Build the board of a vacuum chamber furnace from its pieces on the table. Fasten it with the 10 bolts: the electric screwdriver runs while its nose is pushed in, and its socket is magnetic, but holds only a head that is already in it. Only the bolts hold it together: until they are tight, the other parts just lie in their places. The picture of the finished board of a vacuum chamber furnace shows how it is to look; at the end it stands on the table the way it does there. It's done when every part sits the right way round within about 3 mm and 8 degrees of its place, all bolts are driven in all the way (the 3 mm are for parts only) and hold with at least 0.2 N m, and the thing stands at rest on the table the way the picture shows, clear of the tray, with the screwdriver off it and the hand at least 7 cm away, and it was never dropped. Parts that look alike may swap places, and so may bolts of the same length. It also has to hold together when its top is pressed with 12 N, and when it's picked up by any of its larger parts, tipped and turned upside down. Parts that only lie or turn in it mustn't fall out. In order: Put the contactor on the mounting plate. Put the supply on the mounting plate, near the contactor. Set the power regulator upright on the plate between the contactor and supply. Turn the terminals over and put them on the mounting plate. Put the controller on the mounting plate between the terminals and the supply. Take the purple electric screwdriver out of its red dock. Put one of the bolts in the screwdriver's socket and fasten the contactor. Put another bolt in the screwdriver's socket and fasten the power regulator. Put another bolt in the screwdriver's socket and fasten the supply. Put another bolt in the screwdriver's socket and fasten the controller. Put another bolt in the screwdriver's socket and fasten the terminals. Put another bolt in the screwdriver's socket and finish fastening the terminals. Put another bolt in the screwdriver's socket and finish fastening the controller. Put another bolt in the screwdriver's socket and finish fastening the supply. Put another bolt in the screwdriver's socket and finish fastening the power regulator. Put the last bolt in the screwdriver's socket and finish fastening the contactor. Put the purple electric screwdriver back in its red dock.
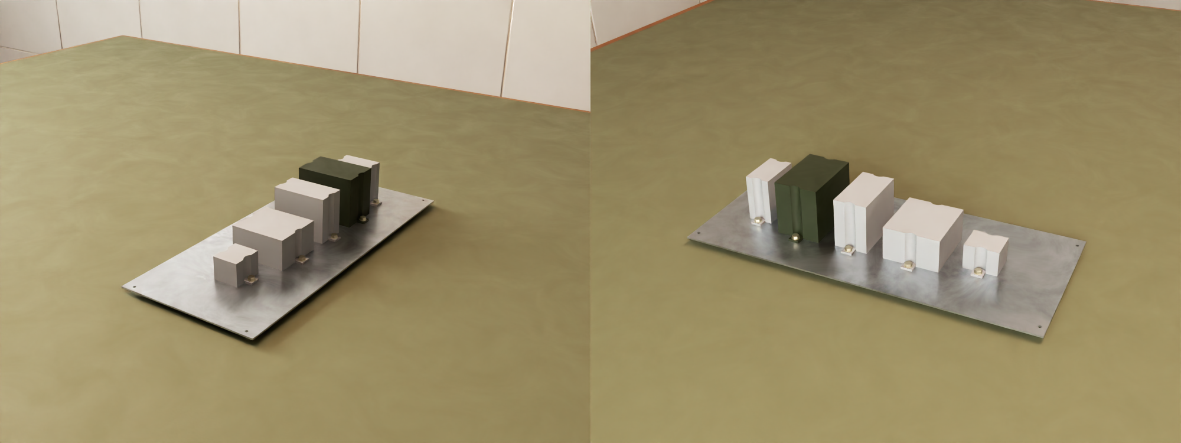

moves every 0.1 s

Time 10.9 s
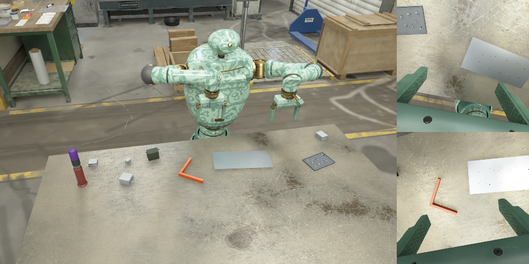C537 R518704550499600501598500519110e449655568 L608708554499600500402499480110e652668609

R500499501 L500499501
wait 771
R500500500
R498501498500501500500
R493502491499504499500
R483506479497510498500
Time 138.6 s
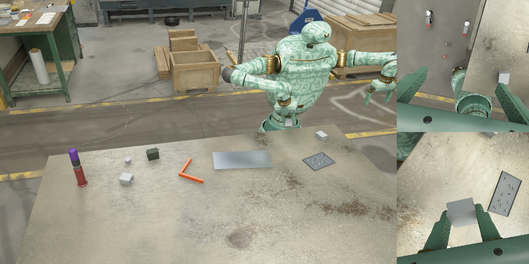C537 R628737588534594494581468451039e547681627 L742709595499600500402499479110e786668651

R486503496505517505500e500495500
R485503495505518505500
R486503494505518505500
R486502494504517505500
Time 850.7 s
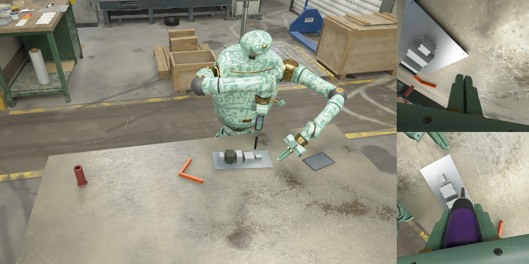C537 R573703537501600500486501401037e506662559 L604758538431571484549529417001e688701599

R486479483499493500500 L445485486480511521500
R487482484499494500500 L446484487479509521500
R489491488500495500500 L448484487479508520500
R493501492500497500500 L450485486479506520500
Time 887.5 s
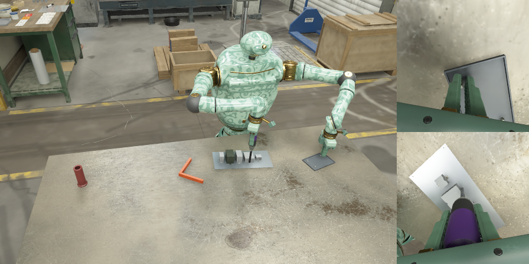C537 R572736548501600500463500407037e500685555 L677773564500600500496500400008e706686622

R500503501 L499504501
L499503501
L500502501
R499502500 L500501500
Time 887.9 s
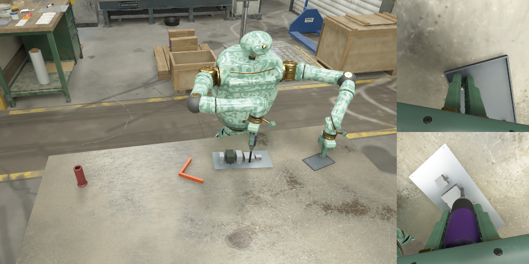C537 R572736548501600499463500407037e500685555 L677774564500600499496499400008e706686621

hold
hold
hold
R500503501
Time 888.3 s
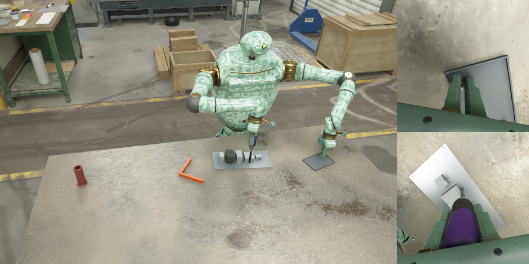C537 R572736548501600500463500407037e500685555 L677774564500600500496500400008e706686621

hold
R499503501
hold
hold
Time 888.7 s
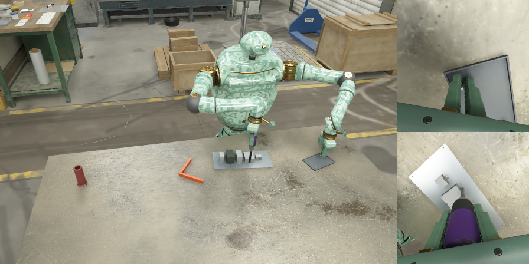C537 R572737548502600499463500407037e500685556 L677774564500600500496500400008e706686621

hold
hold
hold
hold
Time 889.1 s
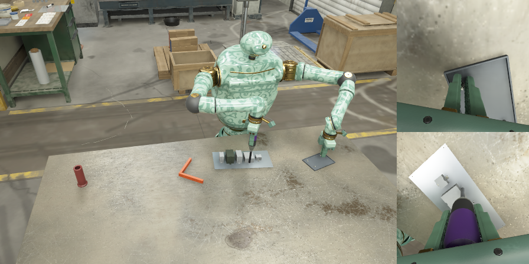C537 R572737548502600499463500407037e500685556 L677774564500600500496500400008e706686621

R500503500
hold
R499503500
hold
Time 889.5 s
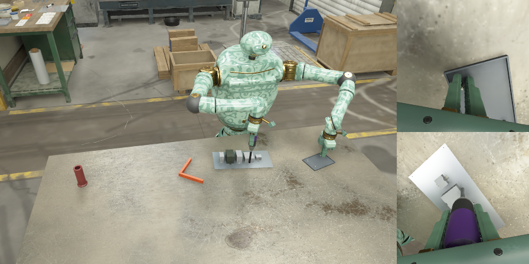C537 R572737548502600499463500407037e500685555 L677774564500600500496500400008e706686621

R499503501
hold
hold
hold
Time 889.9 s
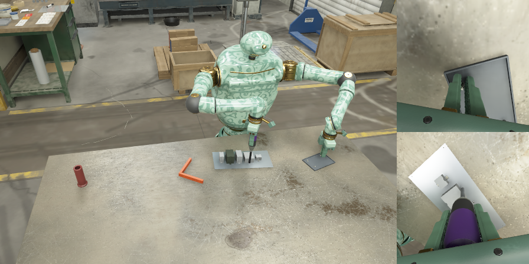C537 R572737548502600499463500407037e500686556 L677774564500600500496500400008e706686621

hold
hold
hold
hold
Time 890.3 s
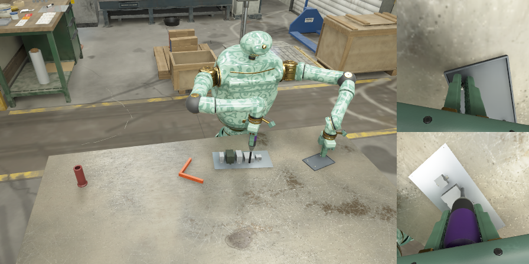C537 R572737548502600499464500407037e500685556 L677774564500600500496500400008e706686621

hold
hold
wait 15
R499494501500499500500
R499485501500497500500 L501499500
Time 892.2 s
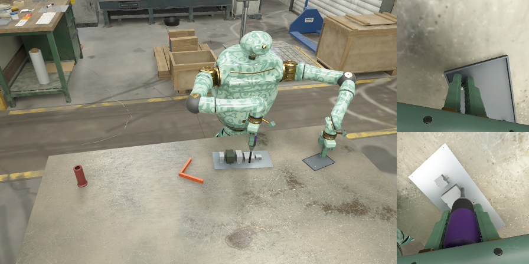C537 R572736548502600499464500407037e500685556 L677774564500600500496500400007e706686621

R499486501
R500492501 L500500501
L499501501
hold
